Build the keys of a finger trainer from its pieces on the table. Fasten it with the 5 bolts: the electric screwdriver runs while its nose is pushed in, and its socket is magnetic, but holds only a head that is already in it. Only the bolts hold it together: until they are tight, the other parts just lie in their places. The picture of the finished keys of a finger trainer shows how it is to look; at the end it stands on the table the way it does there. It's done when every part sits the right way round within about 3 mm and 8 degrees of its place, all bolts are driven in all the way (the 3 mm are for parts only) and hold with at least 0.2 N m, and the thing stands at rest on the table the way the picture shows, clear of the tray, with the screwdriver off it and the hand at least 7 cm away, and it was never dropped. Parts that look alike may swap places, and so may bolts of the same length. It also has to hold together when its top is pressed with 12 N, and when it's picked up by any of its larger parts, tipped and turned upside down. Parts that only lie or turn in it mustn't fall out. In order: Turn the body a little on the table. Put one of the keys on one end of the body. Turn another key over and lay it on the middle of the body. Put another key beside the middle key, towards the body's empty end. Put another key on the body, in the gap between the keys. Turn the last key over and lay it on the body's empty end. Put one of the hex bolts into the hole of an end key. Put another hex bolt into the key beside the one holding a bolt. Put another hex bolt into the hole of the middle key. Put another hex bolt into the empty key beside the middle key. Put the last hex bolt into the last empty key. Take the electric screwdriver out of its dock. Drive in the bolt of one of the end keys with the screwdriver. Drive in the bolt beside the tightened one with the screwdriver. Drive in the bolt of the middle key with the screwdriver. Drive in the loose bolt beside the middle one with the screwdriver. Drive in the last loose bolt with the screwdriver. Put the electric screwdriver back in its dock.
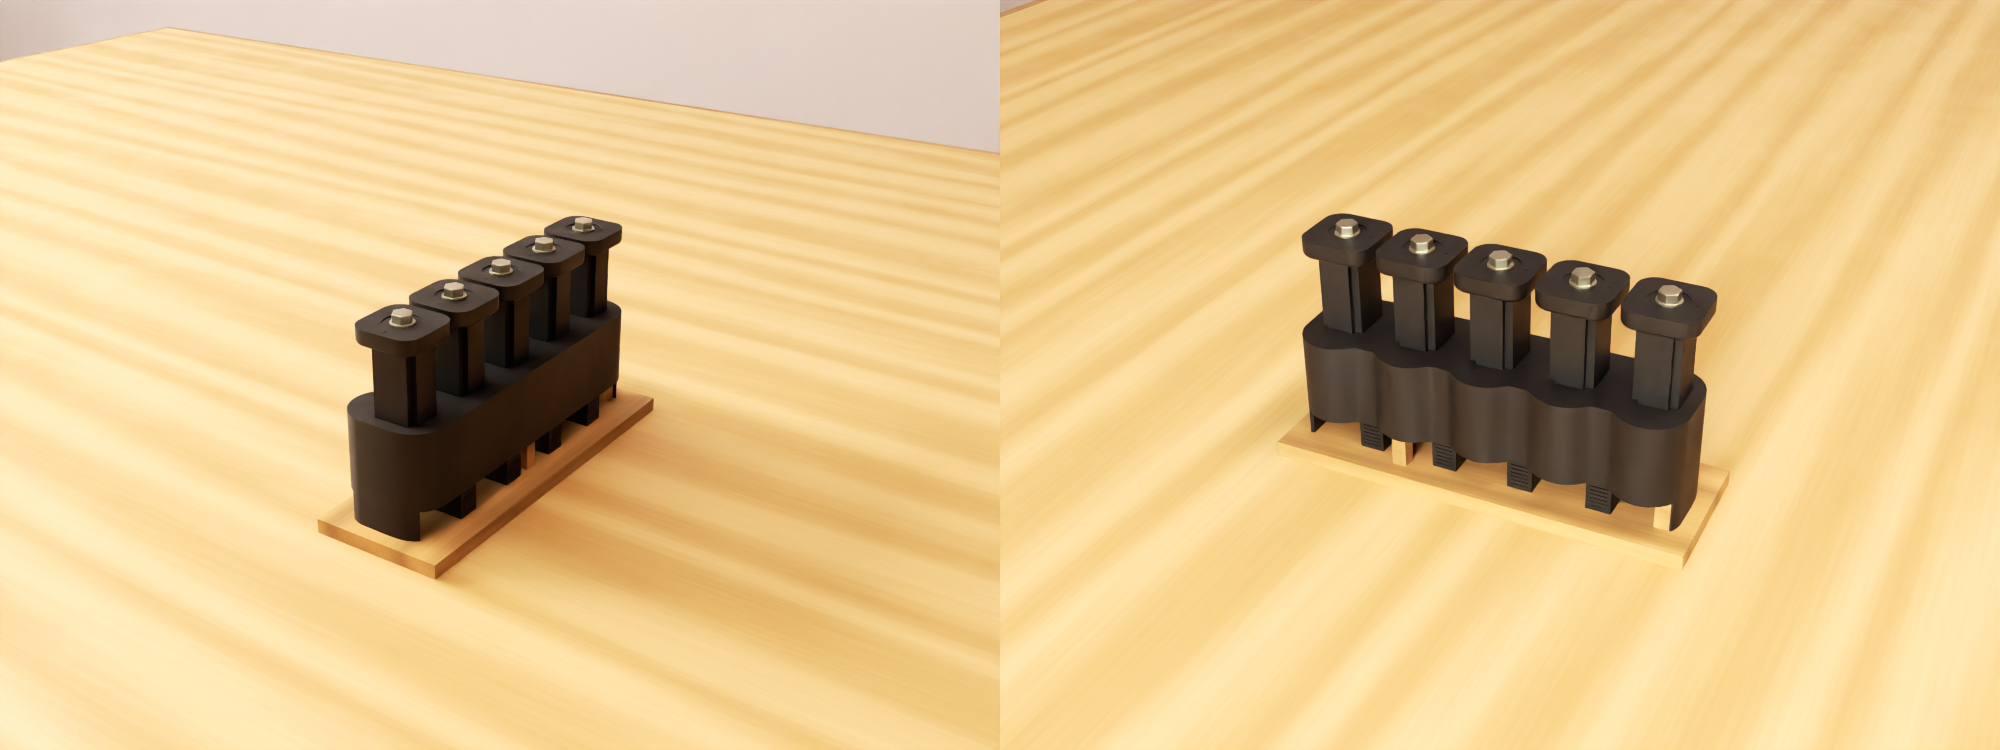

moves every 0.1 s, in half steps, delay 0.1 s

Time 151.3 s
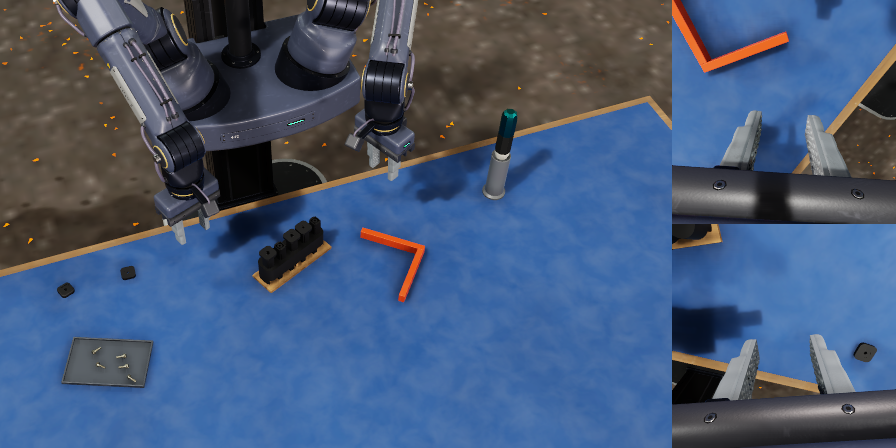C551 R434846518499600502418500443044e396740570 L527833549505600504430501572038e537738615

R445512492500556500500
R445512492500558500500e486502501
R445512492500558500500
R447514492500556500500
R447516494500556500500
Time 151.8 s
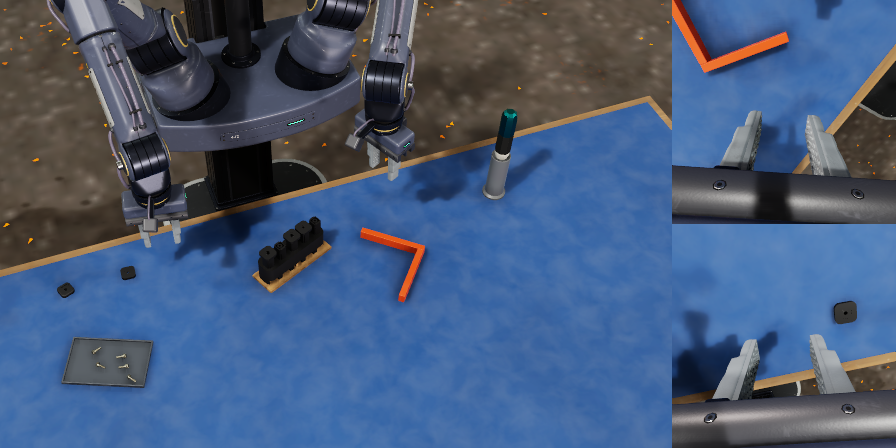C551 R419849516500600502400500491044e393740570 L527833549505600504430501572038e537738615

R447520494500554500500
R449522494498546502500
R453526494500534502500
R457530493500522500500
R466532497500512500500
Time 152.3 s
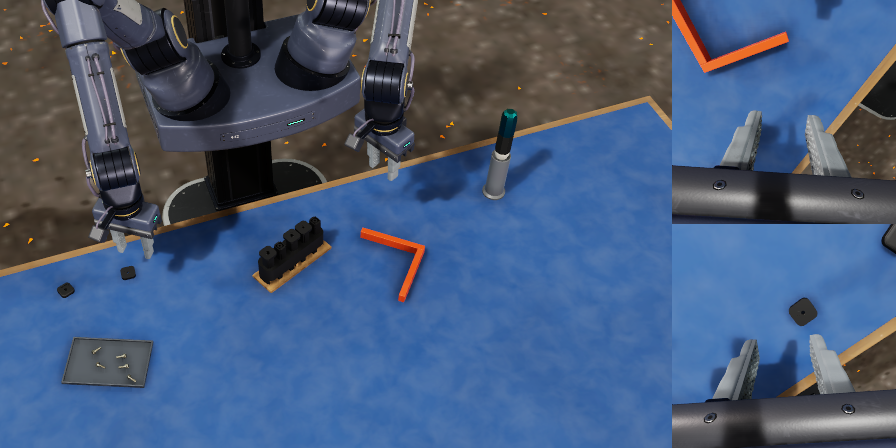C551 R406856514500600502405500531044e392742568 L527833549505600504430501572038e537738615

R480532500
R490524501
R496518500
R500508502
hold
